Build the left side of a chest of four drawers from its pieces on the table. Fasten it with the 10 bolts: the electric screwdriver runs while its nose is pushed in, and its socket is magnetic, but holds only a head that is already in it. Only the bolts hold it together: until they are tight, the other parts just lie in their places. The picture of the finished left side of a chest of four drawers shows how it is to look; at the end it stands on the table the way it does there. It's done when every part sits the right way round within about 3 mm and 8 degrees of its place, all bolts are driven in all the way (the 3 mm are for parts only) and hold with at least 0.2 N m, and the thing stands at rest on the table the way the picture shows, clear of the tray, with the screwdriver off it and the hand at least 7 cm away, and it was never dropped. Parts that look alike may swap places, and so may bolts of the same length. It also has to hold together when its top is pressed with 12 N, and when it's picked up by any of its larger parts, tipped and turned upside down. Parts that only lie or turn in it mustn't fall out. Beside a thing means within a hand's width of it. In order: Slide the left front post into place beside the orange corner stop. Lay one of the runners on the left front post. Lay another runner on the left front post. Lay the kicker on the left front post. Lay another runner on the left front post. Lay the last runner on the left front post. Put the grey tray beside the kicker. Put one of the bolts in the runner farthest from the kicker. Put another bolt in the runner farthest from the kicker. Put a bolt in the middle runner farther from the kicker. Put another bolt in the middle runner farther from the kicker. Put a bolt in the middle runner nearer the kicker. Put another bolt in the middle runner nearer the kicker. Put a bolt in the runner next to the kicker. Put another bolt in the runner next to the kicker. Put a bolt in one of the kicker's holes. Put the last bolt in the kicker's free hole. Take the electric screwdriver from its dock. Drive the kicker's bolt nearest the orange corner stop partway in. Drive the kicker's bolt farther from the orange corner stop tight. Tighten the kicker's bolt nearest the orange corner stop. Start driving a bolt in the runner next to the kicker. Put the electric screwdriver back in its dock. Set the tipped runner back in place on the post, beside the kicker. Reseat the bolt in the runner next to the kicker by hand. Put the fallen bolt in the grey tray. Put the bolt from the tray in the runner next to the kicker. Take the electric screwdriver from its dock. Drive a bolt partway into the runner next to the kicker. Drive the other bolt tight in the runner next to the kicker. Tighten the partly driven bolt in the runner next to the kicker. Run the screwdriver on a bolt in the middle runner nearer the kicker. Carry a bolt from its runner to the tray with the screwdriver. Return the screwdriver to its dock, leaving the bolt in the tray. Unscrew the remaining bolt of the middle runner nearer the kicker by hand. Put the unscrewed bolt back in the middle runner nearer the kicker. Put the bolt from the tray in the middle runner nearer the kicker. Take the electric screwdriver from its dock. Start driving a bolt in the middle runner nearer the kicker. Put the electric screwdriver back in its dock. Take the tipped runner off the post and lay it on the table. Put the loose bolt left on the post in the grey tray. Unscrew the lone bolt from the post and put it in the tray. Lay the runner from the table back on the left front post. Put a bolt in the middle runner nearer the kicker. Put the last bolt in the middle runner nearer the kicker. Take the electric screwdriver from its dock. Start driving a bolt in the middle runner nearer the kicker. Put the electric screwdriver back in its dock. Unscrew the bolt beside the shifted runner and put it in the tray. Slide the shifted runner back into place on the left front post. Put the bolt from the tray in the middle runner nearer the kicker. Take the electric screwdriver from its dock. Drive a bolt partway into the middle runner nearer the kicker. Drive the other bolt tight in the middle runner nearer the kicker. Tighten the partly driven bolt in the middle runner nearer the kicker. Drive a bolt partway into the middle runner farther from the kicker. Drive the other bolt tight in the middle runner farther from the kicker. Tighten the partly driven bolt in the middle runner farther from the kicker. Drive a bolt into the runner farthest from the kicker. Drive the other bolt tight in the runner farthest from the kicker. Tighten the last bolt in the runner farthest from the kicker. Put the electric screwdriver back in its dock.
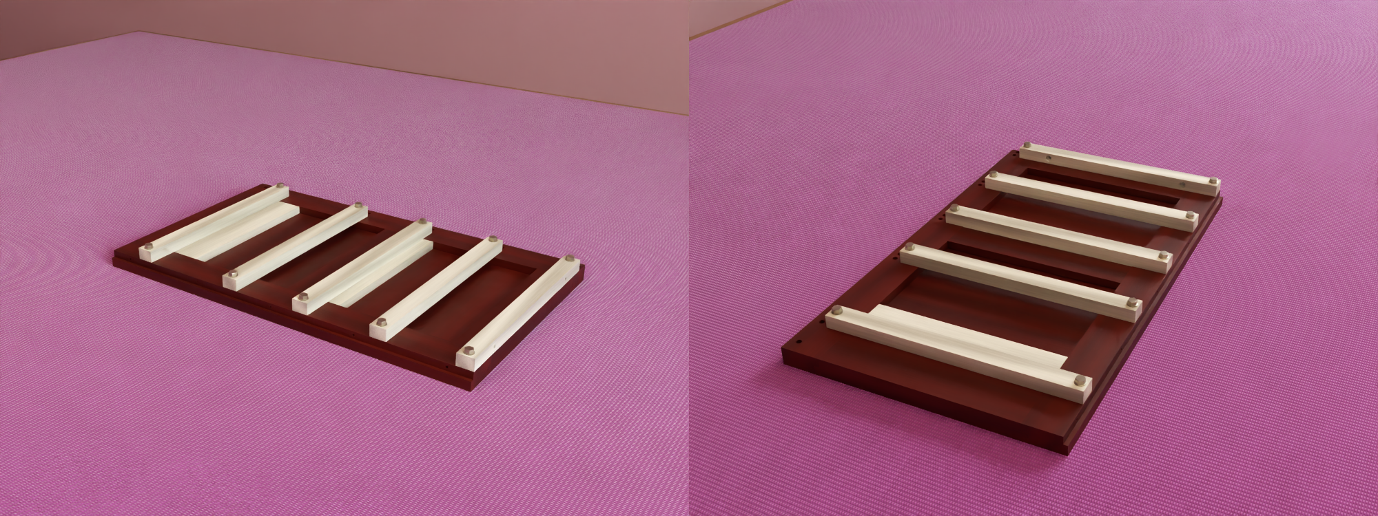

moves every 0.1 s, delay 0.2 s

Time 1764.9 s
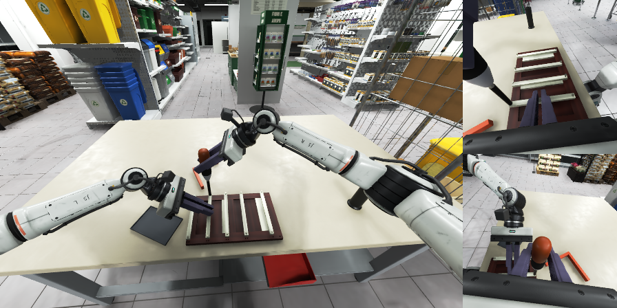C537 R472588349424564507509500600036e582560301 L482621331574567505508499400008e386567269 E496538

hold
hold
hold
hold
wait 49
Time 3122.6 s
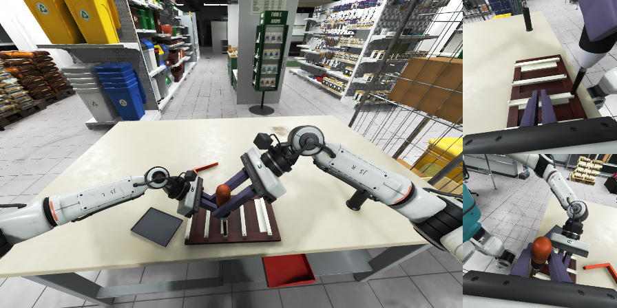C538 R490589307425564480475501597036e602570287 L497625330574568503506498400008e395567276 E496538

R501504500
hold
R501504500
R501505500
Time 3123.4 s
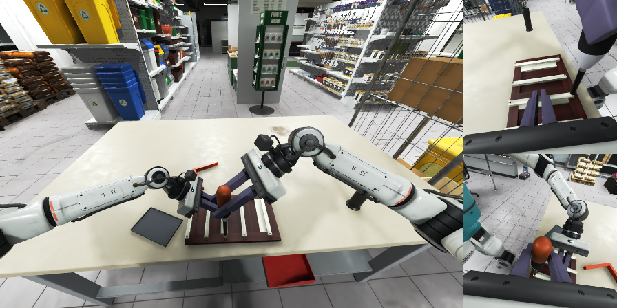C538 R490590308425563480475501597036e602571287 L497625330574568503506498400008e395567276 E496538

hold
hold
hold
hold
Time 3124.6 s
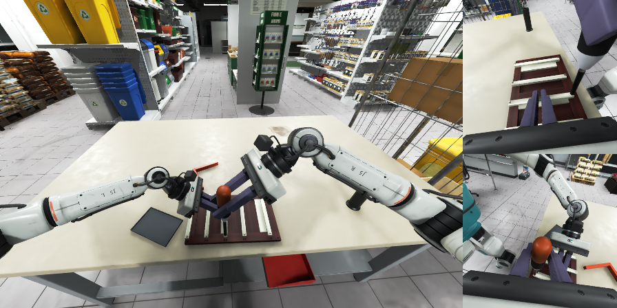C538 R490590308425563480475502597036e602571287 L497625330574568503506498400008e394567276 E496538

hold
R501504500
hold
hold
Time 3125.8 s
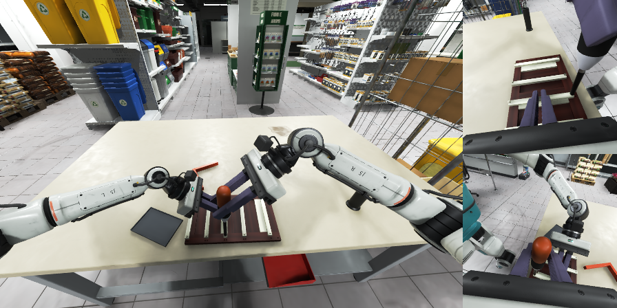C538 R490591308425563480475502597036e602571287 L497625330574568503506498400008e394567276 E496538

hold
R500503500
hold
hold
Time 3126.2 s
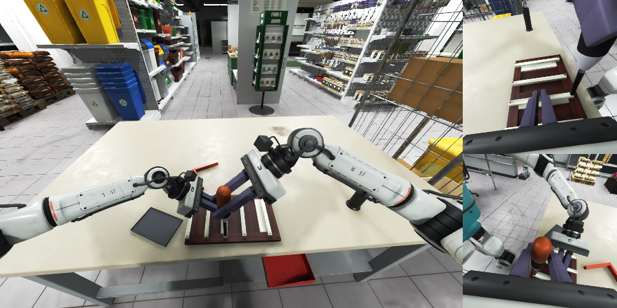C538 R490591308425563480475502597036e602571287 L497625330574568503506498400008e394567276 E496538

hold
hold
R500501500
hold
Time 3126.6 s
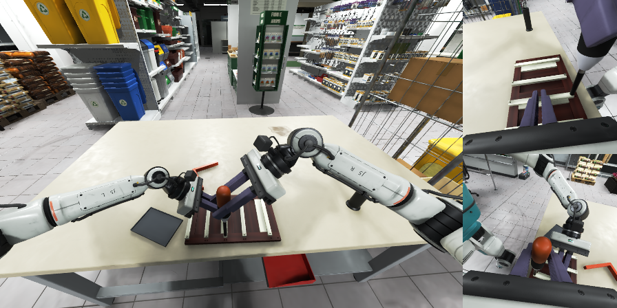C538 R490591308425564480475502597036e602571287 L497625330574568503506498400008e394567276 E496538

hold
hold
hold
hold
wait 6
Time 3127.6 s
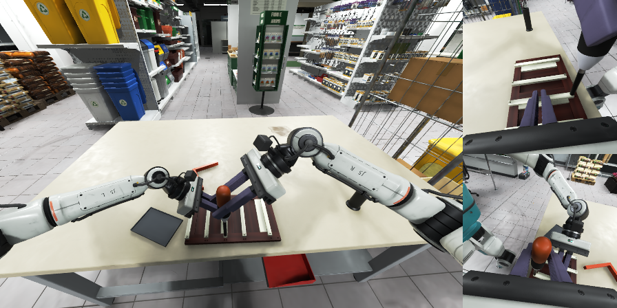C538 R490591308425564480475502597036e602571287 L497625330574568503506498400008e394567276 E496538

hold
hold
hold
hold
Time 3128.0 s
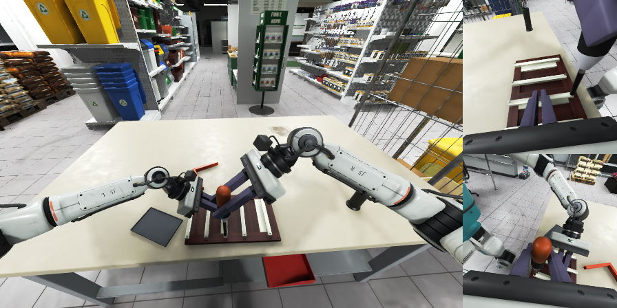C538 R490591308425564480475502597036e602571287 L497625330574568503506498400008e394567276 E496538

hold
hold
hold
hold
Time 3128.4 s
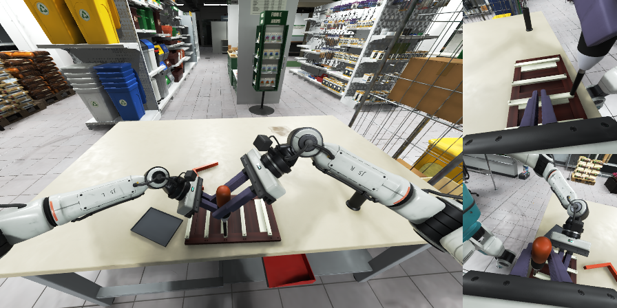C538 R490591308425564480475502597036e602571287 L497625330574568503506498400008e394567276 E496538

hold
hold
hold
hold
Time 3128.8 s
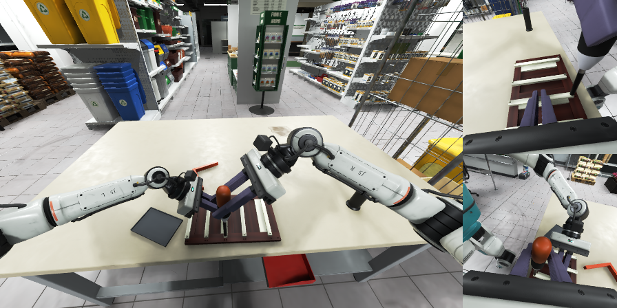C538 R490591308425564480475502597036e602571287 L497625330574568503506498400008e394567276 E496538

hold
hold
hold
hold
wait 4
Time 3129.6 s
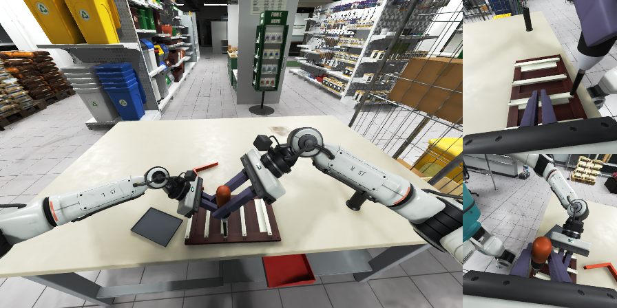C538 R490591308425564480475502597036e602571287 L497625330574568503506498400008e394567276 E496538

hold
hold
hold
hold
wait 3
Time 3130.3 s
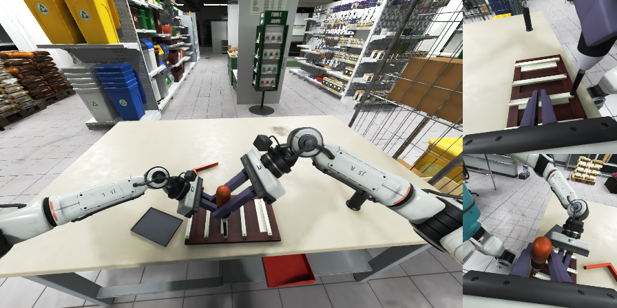C538 R490591308425564480475502597036e602571287 L497625330574568503506498400008e394567276 E496538

hold
hold
hold
hold
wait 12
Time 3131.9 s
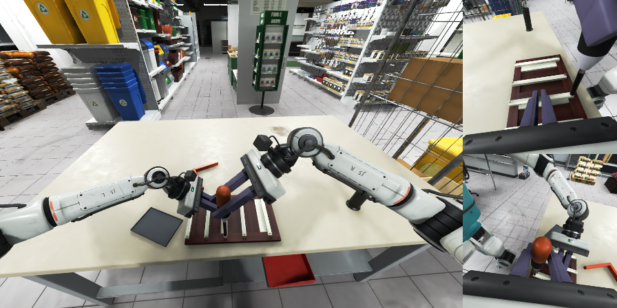C538 R490591308425564480475502597036e602571287 L497625330574568503506498400008e394567276 E496538

hold
hold
hold
hold
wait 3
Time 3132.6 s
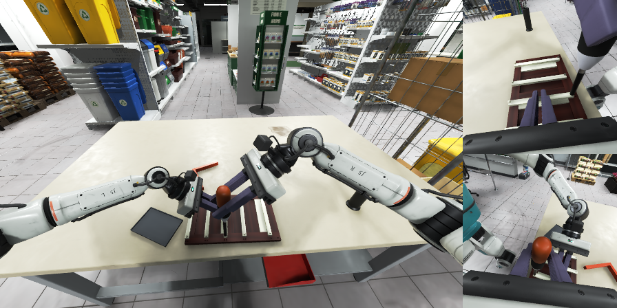C538 R490591308425564480475502597036e602571287 L497625330574568503506498400008e394567276 E496538

hold
hold
hold
hold
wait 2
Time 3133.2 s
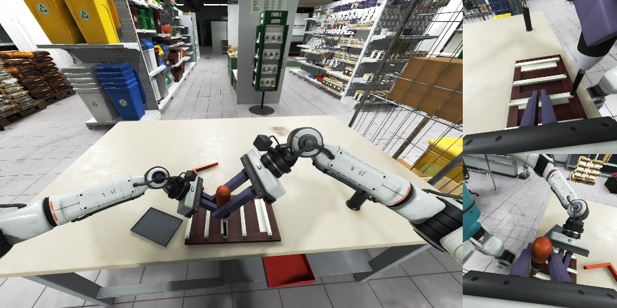C538 R490591308425564480475502597036e602571287 L497625330574568503506498400008e394567276 E496538

hold
hold
hold
hold
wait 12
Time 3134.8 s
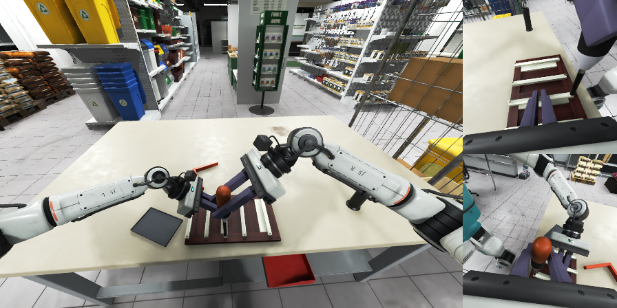C538 R490591308425564480475502597036e602571287 L497625330574568503506498400008e394567276 E496538

hold
hold
hold
hold
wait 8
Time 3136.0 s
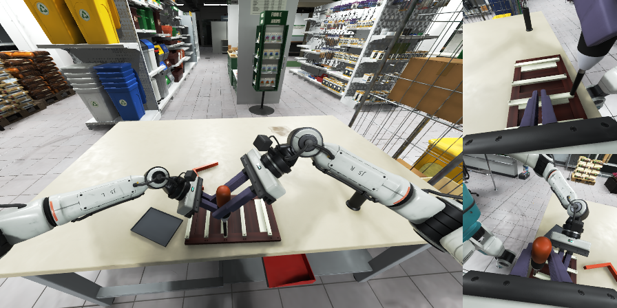C538 R490591308425564480475502597036e602571287 L497625330574568503506498400008e394567276 E496538

hold
hold
hold
hold
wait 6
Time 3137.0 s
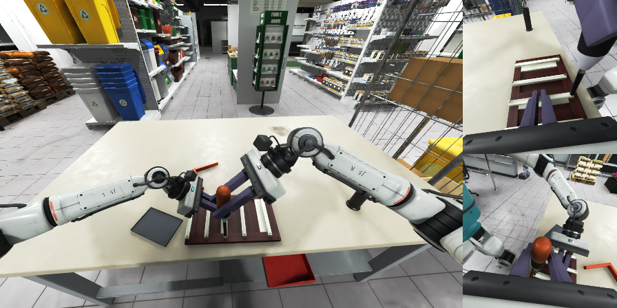C538 R490591308425564480475502597036e602571287 L497625330574568503506498400008e395567276 E496538

hold
hold
hold
hold
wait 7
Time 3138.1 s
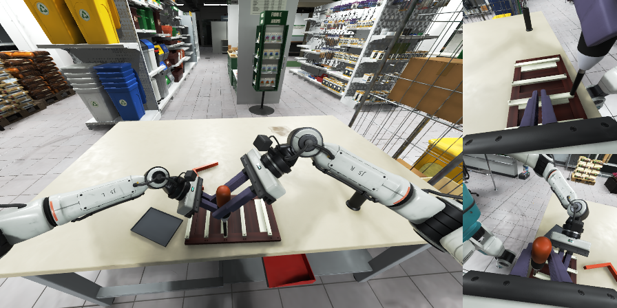C538 R490591308425564480475502597036e602571287 L497625330574568503506498400008e394567276 E496538

hold
hold
hold
hold
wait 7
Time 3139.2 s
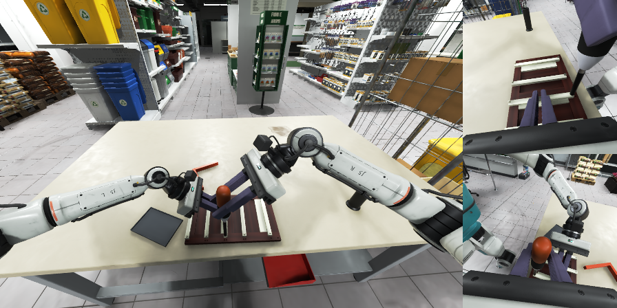C538 R490591308425564480475502597036e602571287 L497625330574568503506498400008e394567276 E496538

hold
hold
hold
hold
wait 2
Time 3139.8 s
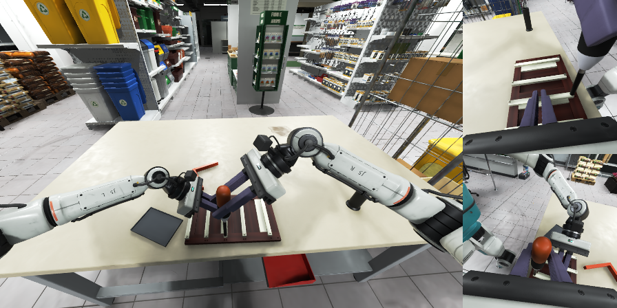C538 R490591308425564480475502597036e602571287 L497625330574568503506498400008e395567276 E496538

hold
hold
hold
hold
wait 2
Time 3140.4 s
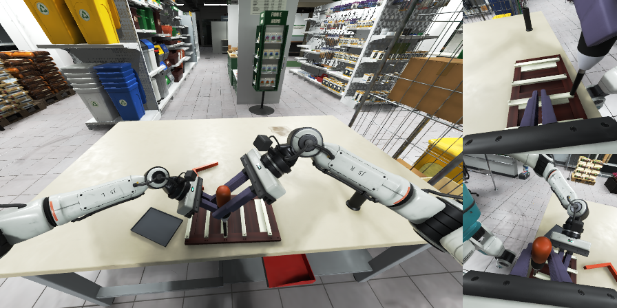C538 R490591308425564480475502597036e602571287 L497625330574568503506498400008e394567276 E496538

hold
hold
hold
hold
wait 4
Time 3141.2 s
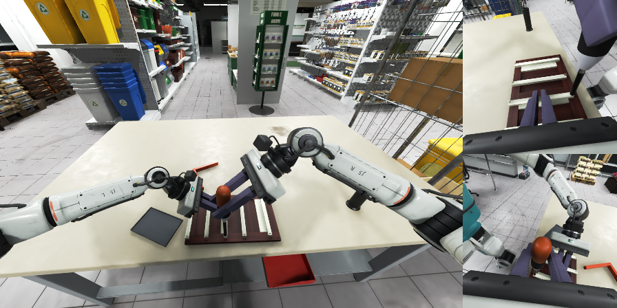C538 R490591308425564480475502597036e602571287 L497625330574568503506498400008e394567276 E496538

hold
hold
hold
hold
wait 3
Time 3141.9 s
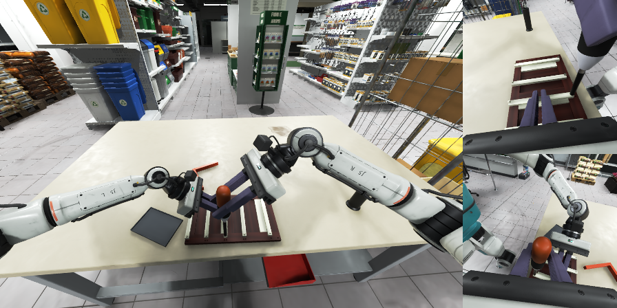C538 R490591308425564480475502597036e602571287 L497625330574568503506498400008e394567276 E496538

hold
hold
hold
hold
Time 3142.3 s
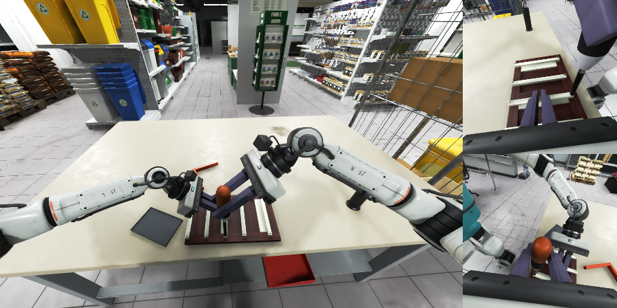C538 R490591308425564480475502597036e602571287 L497625330574568503506498400008e394567276 E496538

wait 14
R500501500
R500500500 L500502500
R500499500
R500498500
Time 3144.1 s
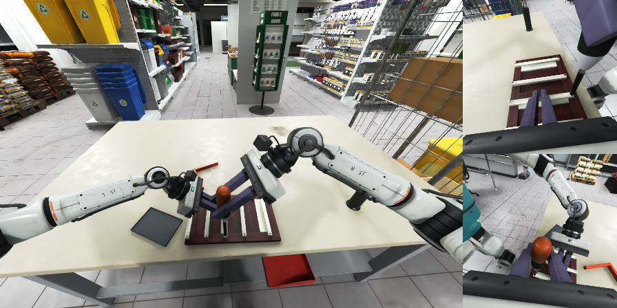C538 R490590308425564480475502597036e602571287 L497625330574568503506498400008e394567276 E496538

R500496499
R500494499 L500502500
R500492500
R500492500
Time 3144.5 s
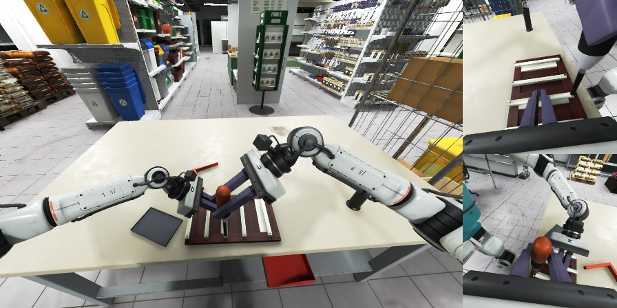C538 R490590307426564480475502597036e602571287 L497625330574568503506498400008e395567276 E496538

R500494501
R500496500 L500501500
R500497500
hold
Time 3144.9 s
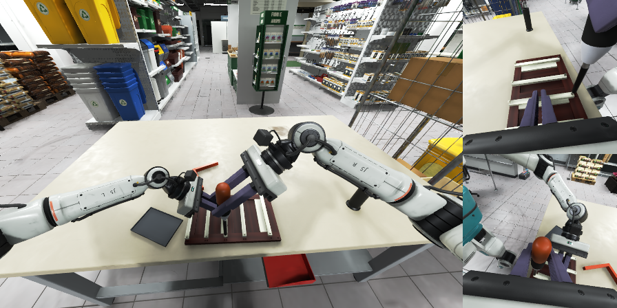C538 R490587307426564480475502597036e602570288 L497625330574568503506498400008e395567276 E496538

hold
hold
hold
hold
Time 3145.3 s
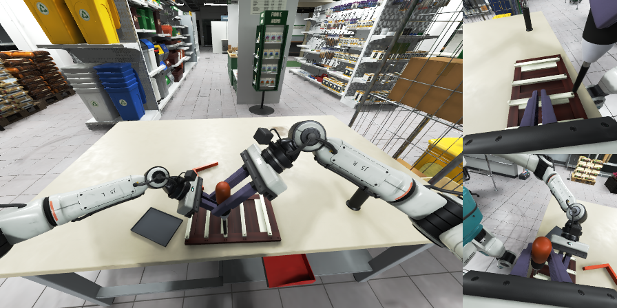C538 R490587307426564480476502597036e602569288 L497625330574568503505498400008e395567276 E496538

hold
hold
hold
hold
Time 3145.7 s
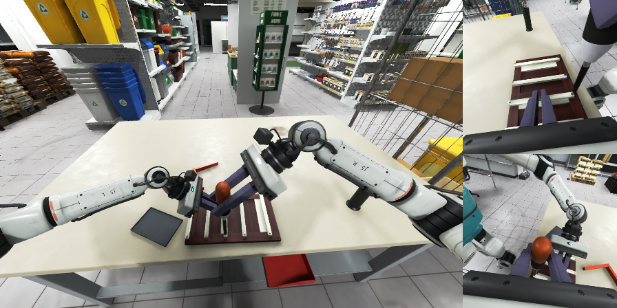C538 R490587307426564480475502597036e602569288 L497625330574568503505498400008e395567276 E496538

hold
hold
hold
hold
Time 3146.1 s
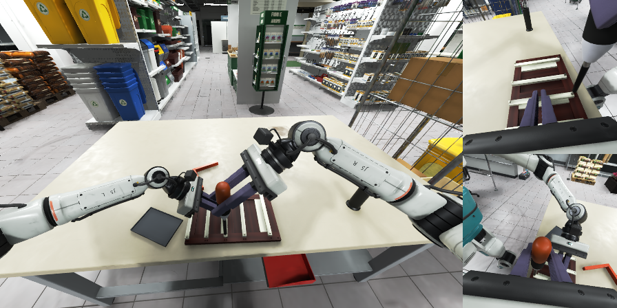C538 R490587307426564480475502597036e602569288 L497625330574568503506498400008e395567276 E496538

hold
hold
R503499504
R507498512
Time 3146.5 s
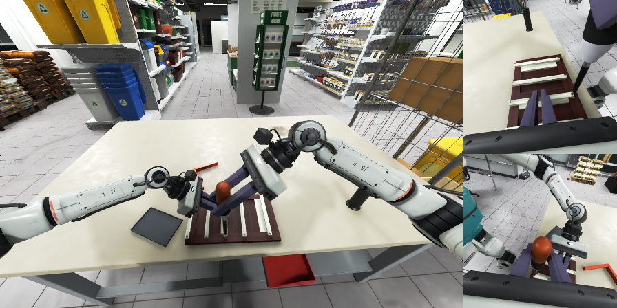C538 R490587307426564480476502597036e602569288 L497625330574568503505498400008e395567276 E496538

R512496522
R518495531
R519495538
R516495541501501500500
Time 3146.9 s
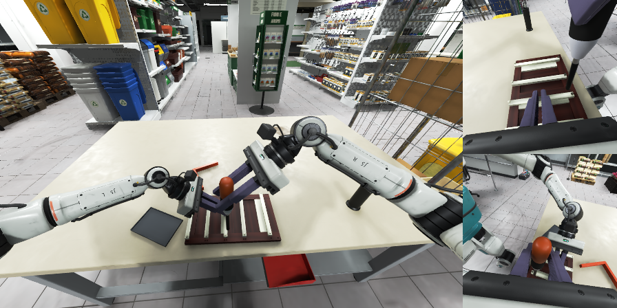C538 R493586312426564480475502597036e602569288 L497625330574568503506498400008e395567276 E496538

R506496542
R489496542
R477497540
R475499537
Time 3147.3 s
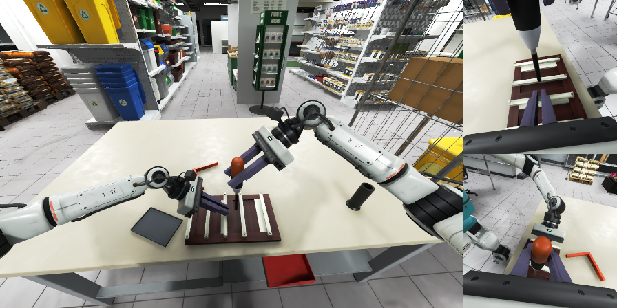C538 R499584329425564480476502597036e598566292 L497625330574568503506498400008e394567276 E496538

R480501530
R489506517
R495507507
R499505502
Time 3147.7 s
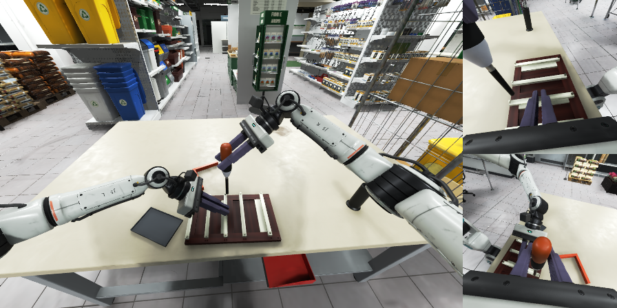C538 R490584345426564480475502597036e582561300 L497625330574568503506498400008e395566276 E496538

R499502501
R500502500
R500501500
hold
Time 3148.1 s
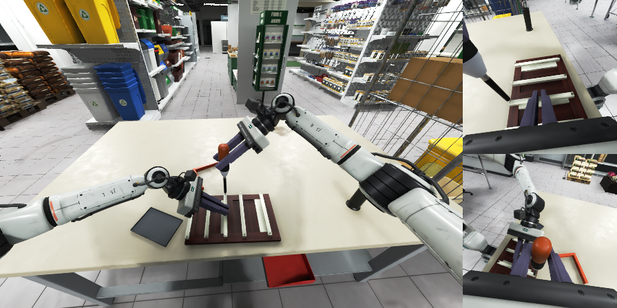C538 R488587347425564481476502597036e581561301 L497625330574568503506498400008e395567276 E496538

hold
hold
hold
hold
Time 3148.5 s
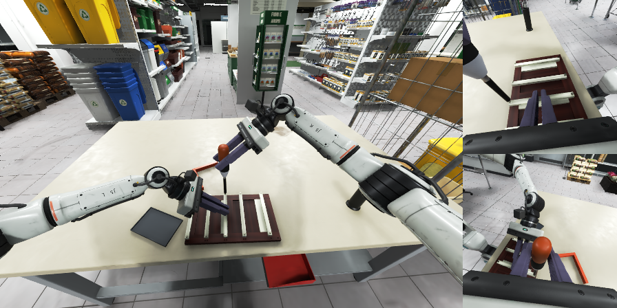C538 R488587347426564481476502597036e580562301 L497625330574568503506498400008e394567276 E496538

hold
hold
hold
hold
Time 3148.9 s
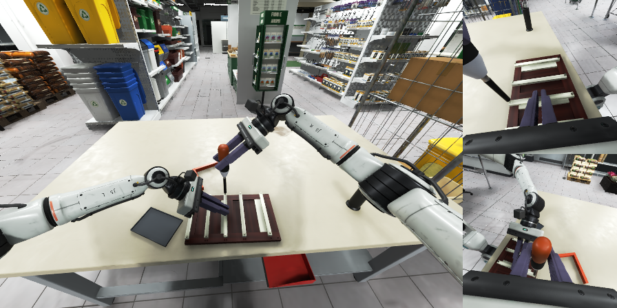C538 R488587347426564481476502597036e580562301 L497625330574568503506498400008e395567276 E496538

hold
hold
hold
hold
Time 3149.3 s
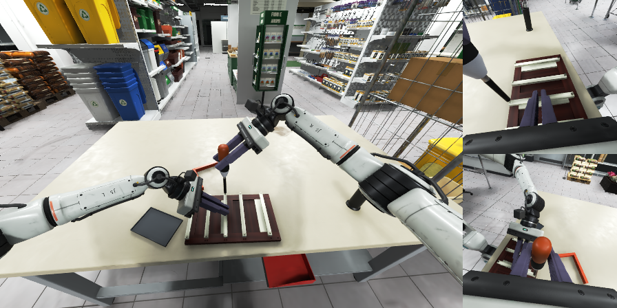C538 R488587347426564481476502597036e580562301 L497625330574568503506498400008e395567276 E496538

hold
hold
hold
hold
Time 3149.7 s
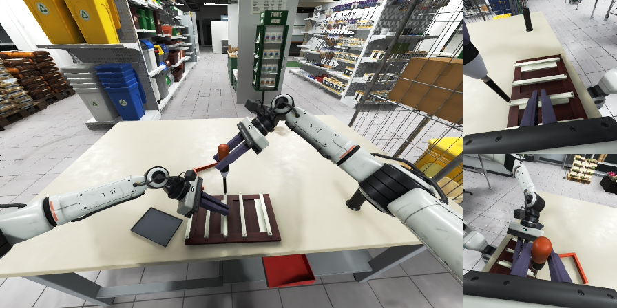C538 R488587347426564481476502597036e580562301 L497625330574568503506498400008e395567276 E496538

hold
hold
hold
hold
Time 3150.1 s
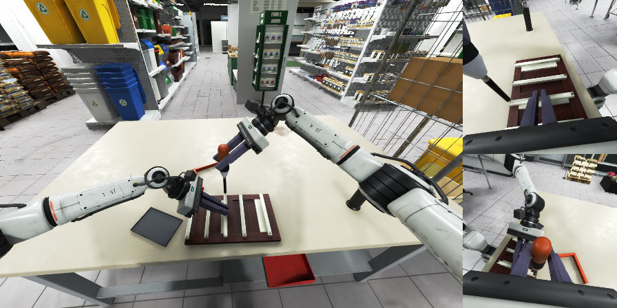C538 R488587347426564481476502597036e580562301 L497625330574568503506498400008e395567276 E496538

hold
hold
hold
hold
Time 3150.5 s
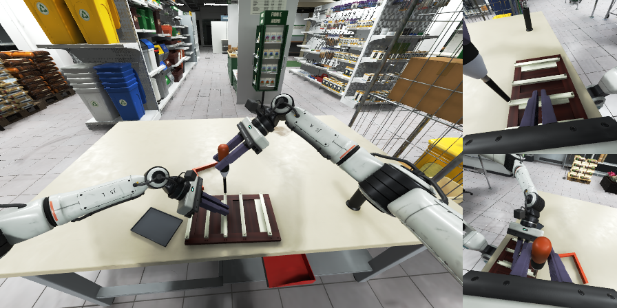C538 R488587347426564481476502597036e580562301 L497625330574568503506498400008e395567276 E496538

hold
hold
hold
hold
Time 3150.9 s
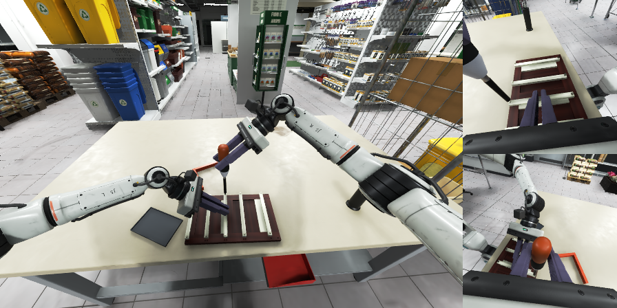C538 R488587347426564481476502597036e580562301 L497625330574568503506498400008e395567276 E496538

hold
hold
hold
hold
